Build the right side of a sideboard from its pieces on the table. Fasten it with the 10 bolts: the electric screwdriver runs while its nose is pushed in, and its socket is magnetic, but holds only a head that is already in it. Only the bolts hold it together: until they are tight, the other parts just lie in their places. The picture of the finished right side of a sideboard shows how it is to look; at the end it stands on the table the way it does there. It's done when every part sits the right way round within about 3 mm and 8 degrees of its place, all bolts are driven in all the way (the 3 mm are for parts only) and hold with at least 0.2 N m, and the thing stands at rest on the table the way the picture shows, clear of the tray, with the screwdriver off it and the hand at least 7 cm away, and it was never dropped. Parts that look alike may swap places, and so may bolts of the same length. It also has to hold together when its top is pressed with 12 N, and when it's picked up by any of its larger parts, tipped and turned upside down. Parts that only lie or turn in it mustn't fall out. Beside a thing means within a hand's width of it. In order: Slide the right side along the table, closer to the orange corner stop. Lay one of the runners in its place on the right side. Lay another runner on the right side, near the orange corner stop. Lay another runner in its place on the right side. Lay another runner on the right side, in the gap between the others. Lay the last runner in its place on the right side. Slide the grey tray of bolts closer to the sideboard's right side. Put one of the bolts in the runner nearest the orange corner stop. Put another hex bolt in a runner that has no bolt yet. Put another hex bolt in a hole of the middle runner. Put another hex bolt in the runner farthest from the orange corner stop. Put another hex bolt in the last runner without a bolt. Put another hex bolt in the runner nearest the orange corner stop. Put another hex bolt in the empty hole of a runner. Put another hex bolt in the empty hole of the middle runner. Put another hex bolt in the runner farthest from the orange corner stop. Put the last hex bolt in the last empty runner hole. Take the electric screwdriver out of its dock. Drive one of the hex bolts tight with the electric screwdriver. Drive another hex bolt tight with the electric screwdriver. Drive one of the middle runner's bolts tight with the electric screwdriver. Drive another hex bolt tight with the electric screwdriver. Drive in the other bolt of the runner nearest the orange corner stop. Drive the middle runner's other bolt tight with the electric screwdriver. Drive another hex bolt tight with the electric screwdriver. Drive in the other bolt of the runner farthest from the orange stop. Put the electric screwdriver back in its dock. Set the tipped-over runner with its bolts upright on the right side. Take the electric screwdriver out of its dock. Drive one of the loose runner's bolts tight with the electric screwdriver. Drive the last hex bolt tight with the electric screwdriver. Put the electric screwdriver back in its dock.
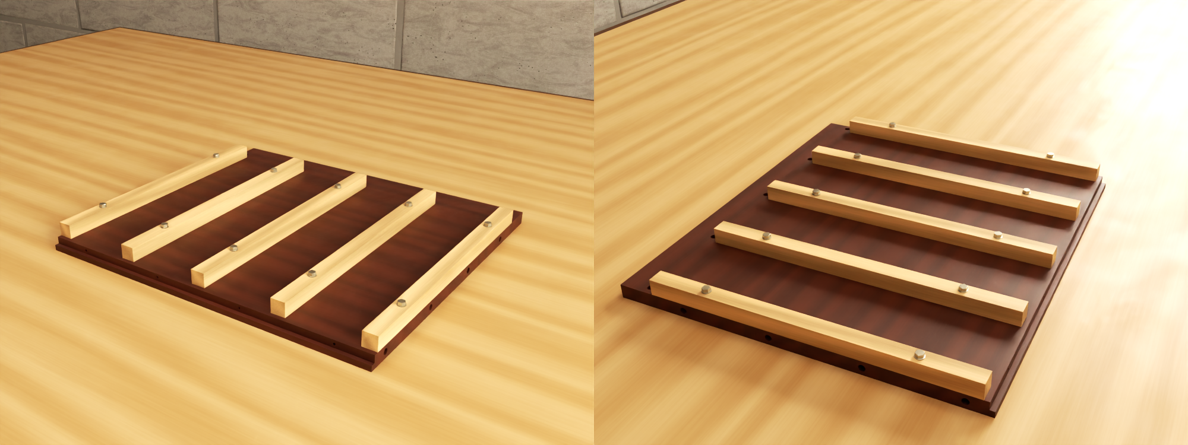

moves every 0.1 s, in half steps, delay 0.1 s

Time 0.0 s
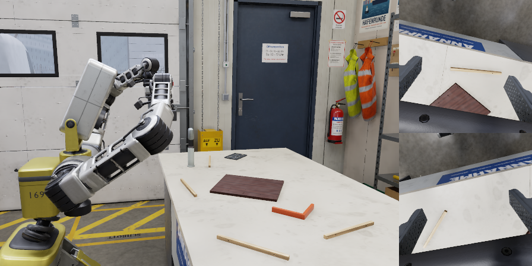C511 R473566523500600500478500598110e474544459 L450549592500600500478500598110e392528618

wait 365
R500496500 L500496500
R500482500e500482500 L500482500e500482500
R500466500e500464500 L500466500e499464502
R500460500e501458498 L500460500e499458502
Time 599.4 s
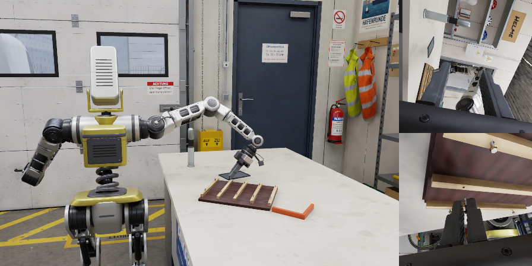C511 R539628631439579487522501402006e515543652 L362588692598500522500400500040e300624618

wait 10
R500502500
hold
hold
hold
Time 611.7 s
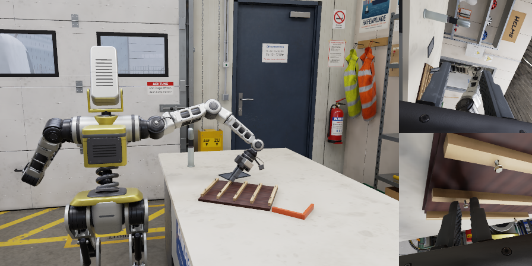C511 R540632631440579487522500402013e516546651 L362588692598500522500400500040e300624618

R499486502
R499474502
R496460505498502499504
R493450512498504496500
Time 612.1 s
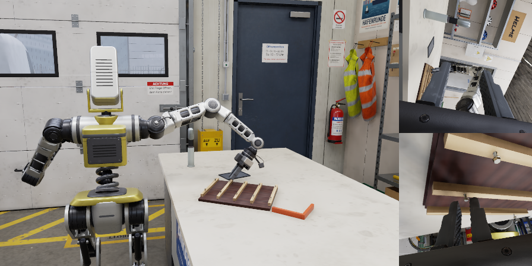C511 R540629631440579487522501402013e515544652 L362588692598500522500400500040e300624618

R484444526497506495500e469448519
R477440538495510491500
R471442549492514488504
R466444558491518485500
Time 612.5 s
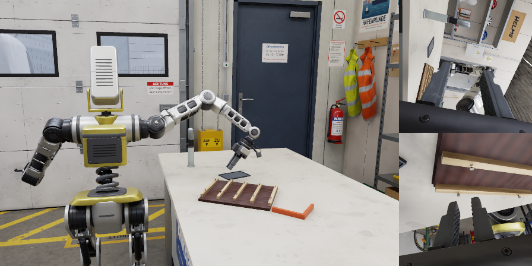C511 R537619636442581488518498402017e508533657 L362588692598500522500400500040e301624618

R465446562491518485504
R466446565491518485500
R466448565493520484505
R463450565494520485500
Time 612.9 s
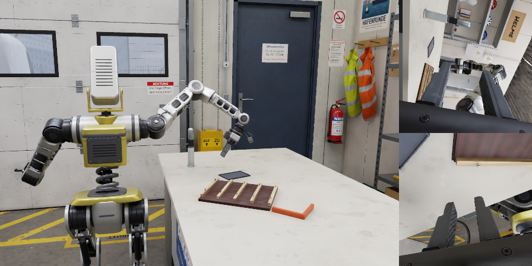C511 R529605650452587489502489401025e493522666 L362588692598500522500400500040e301624618

R461452567494520485505
R461454567494522485500
R460456568494522485505e421484521
R460460571494522485500
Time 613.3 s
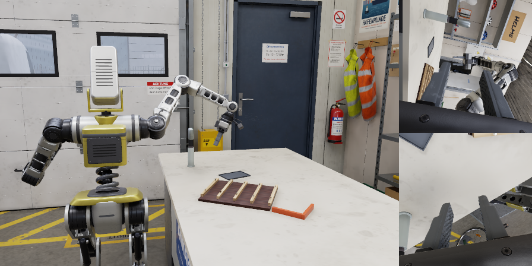C511 R521594665462592492485485402035e475516673 L362588692598500522500400500040e301624618

R460462571495522483505
R460464571497524485500
R459466572498524483505
R458470574498524483500
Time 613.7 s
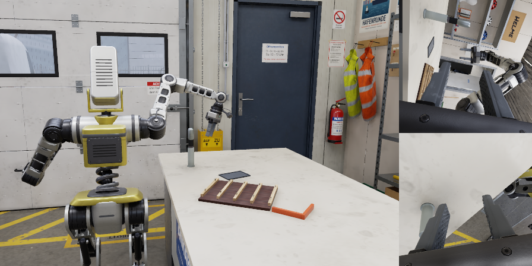C511 R512585681472596494465484407045e457516678 L362588692598500522500400500040e301624618

R458472574498526483505e434512508
R459474575500526484500
R458476577500526484506
R458480577501526483500
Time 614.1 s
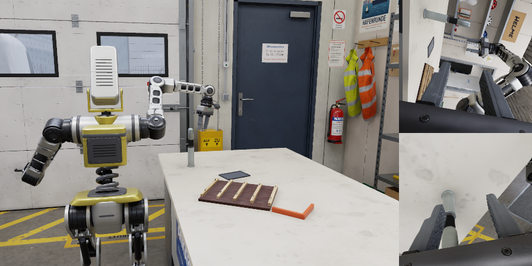C511 R503579698485599497446489416055e441519681 L362588692598500522500400500040e301624618

R460482571503526484505
R465484562503522487500
R474488548500518490506
R481492533501512493500
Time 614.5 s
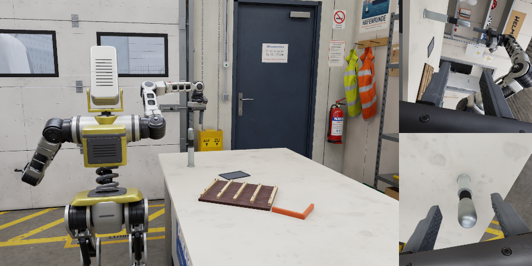C511 R494575714497600499431497428066e431525683 L362588692598500522500400500040e301624618

R488496518503506497500
hold
hold
R502500501500500500500
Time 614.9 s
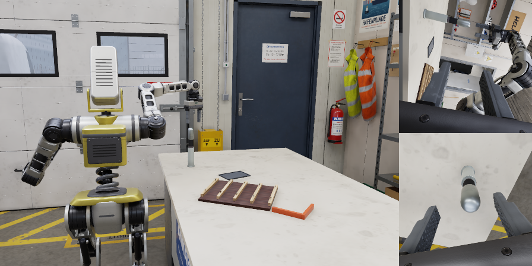C511 R491573718500600500426500432072e429527683 L362588692598500522500400500040e301624618

hold
hold
hold
hold
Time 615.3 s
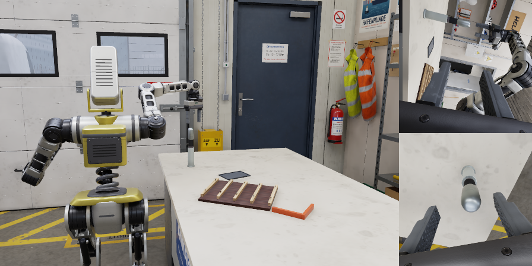C511 R491573719500600500426500432072e429527683 L362588692598500522500400500040e301624618

hold
hold
hold
hold
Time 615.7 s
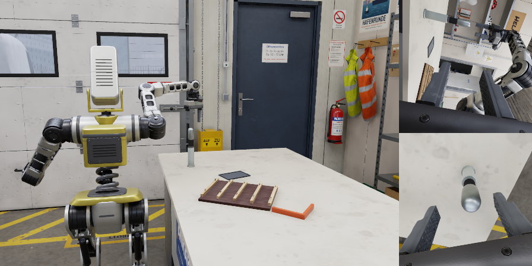C511 R491573719500600500426500432072e429527683 L362588692598500522500400500040e301624618

hold
hold
hold
R497504500
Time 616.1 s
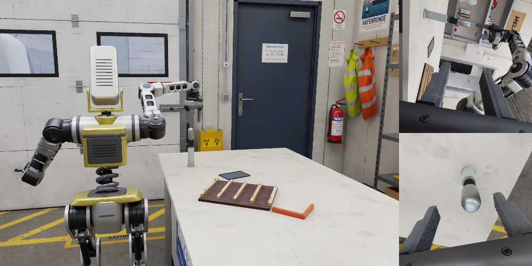C511 R491573719500600500426500432072e429527683 L362588692598500522500400500040e301624618

R495510503
R491520508e493504499
R487532510
R486542511500500500494
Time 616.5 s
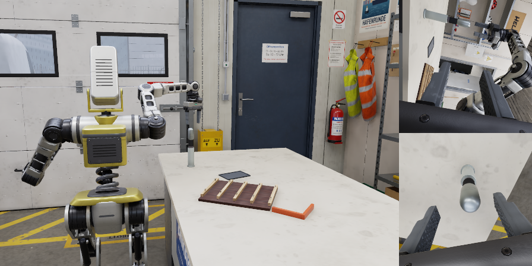C511 R490576719500600500426500432072e428528683 L362588692598500522500400500040e301624618

R486550511
R488552508500500500496
R492552504
R496550502500500500494
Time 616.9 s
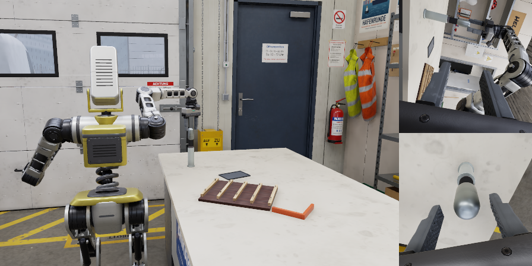C511 R487586722500600500426500432062e425532685 L362588692598500522500400500040e301624618

R499544502
R502534501
R500524500
R500514497
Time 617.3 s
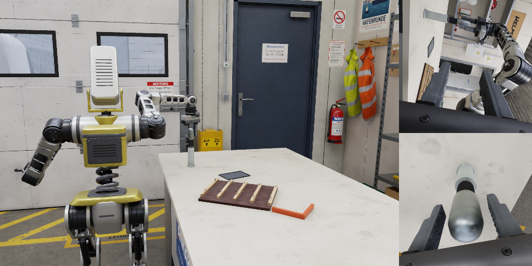C511 R486596722500600500426500432056e424537687 L362588692598500522500400500040e301624618

R500506500
hold
hold
R500498500500500500460
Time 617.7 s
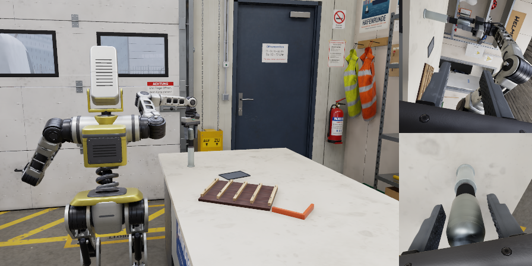C511 R486598722500600500426500432056e424538687 L362588692598500522500400500040e301624618

R500498500500500500460
R500500500500500500460
R500500500500500500490
R500500500500500500490
R500500500500500500490
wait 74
R500494500
R500488500
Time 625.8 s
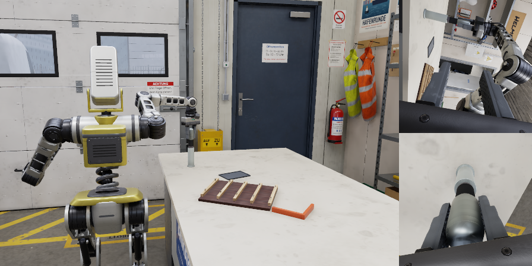C511 R486598722500600500426500432035e424538687 L362588692598500522500400500040e301624618

R500472500
R500454500e503476490
R500438500
R500428500
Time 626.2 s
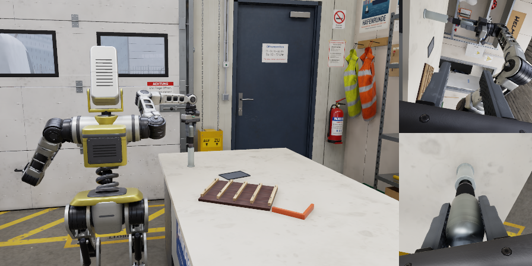C511 R486592722500600500426500432035e424535686 L362588692598500522500400500040e301624618

R498420499
R500414497
R506414489501502498500
R514420480501506498500e517462483
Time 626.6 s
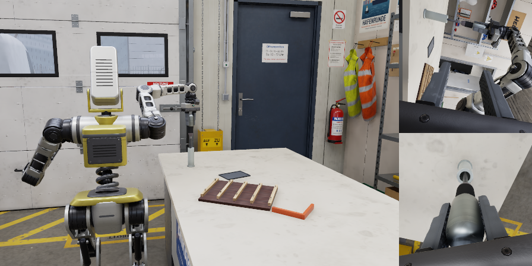C511 R486575722500600500426500432035e426528683 L362588692598500522500400500040e300624618

R522430466500512500500
R529440451500516500500
R538448438500520500500
R542452426500522500500
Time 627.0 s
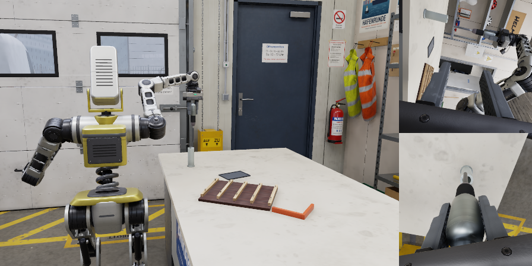C511 R491559714500600500421500439035e430521679 L362588692598500522500400500040e301624618

R546458421500524500500e522470479
R544462420500524500500
R541466420500524500500
R540470419500526500500
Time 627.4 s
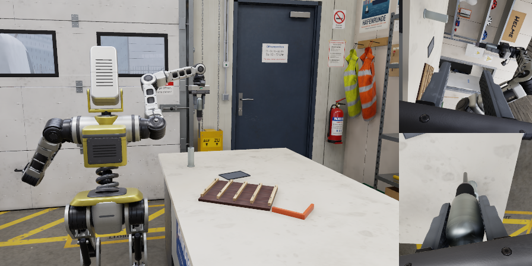C511 R501550697500600500411500454035e435515675 L362588692598500522500400500040e301624618

R538478415500528500500e524476483
R533484411500528500500
R529492407498528499500
R524500406497526500500e518484484
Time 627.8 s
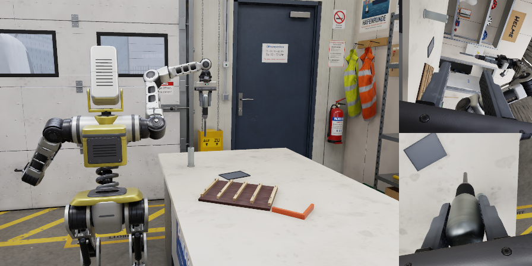C511 R509545678500600501404500474035e440510672 L362588692598500522500400500040e301624618

R519510407499526502500
R515520409500528500500
R509528409498526499500e513490490
R505536411498526499500
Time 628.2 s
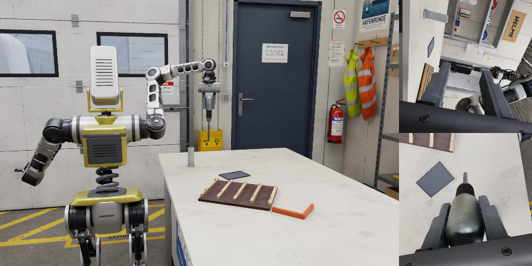C511 R513548657500600500400500494035e444507669 L362588692598500522500400500040e301624618

R501542413500524500500
R500548418500524500500e522492492
R497550421498524499500
R495552421497522500500
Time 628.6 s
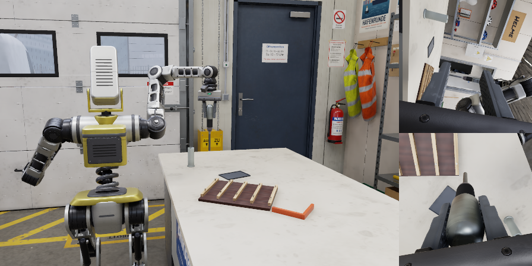C511 R514557638500600501401500514035e448505667 L362588692598500522500400500040e301624618

R493556422499520502500e535490485
R492560424500520500500
R489562424500520500500
R490560427498520499500
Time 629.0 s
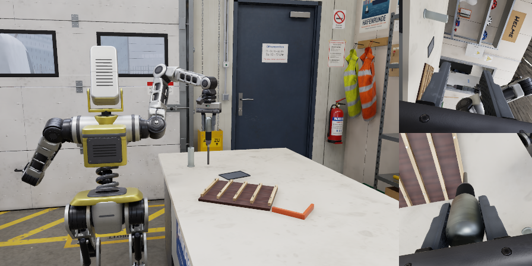C511 R512570620500600500405500530035e456503663 L362588692598500522500400500040e301624618

R490554436498518499500e545490470
R492548447500516500500
R493534461500512500500
R496522473497506500500
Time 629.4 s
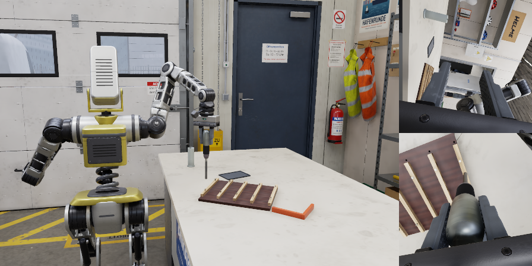C511 R510582607500600500409500542035e466501656 L362588692598500522500400500040e301624618

R497510487
R500502497500502500500
hold
hold
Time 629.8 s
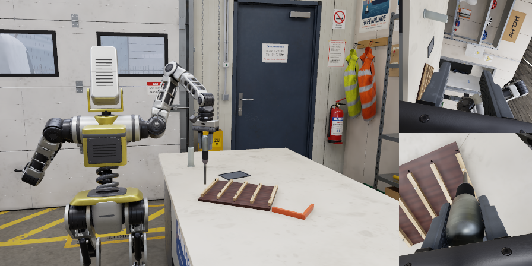C511 R509586602500600500411500546035e469500655 L362588692598500522500400500040e301624618

hold
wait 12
R500500497
R499504494
R499506494
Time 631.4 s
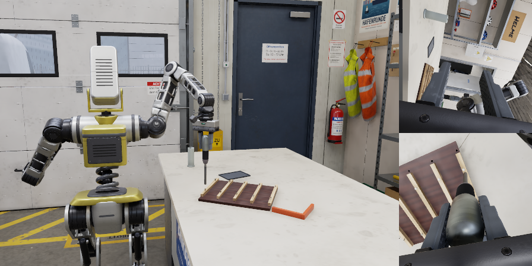C511 R509587602500600500411500546035e470500654 L362588692598500522500400500040e301624618

R499506494
R499508494
R499508494
R499506494e512506504
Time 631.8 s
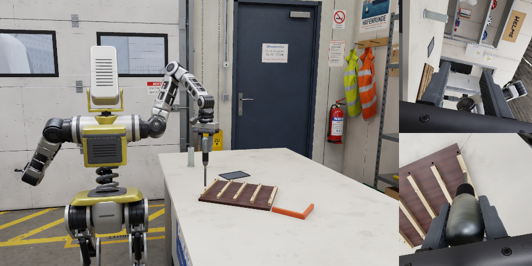C511 R509589601500600500411500546035e471500653 L362588692598500522500400500040e301624618

R500506497e514512511
R500506500
hold
R500502500
